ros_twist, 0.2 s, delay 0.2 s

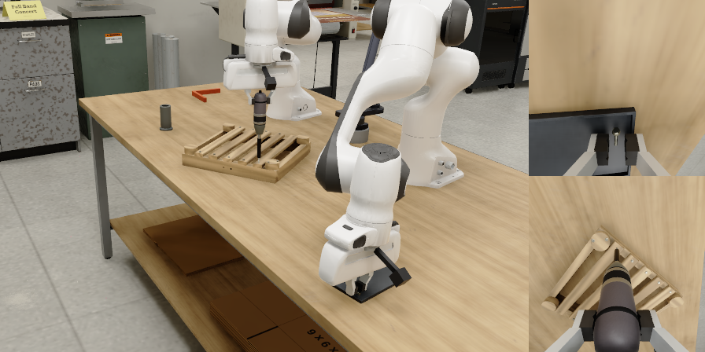R 481 153 237, 0 1 -100, 97 -26 0, 35. L 611 755 19, 10 2 -99, 98 15 10, 14. Camera 1286 1488 658, -49 -79 -38, -86 52 3

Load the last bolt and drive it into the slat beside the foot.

right_twist: {linear: {x: -0.002, y: 0.004, z: 0.003}, angular: {x: 0.00, y: -0.01, z: -0.06}}
right_gripper: {position: 0.000}
left_twist: {linear: {x: 0.000, y: 0.000, z: 0.000}, angular: {x: 0.00, y: 0.00, z: 0.00}}
left_gripper: {position: 0.014}
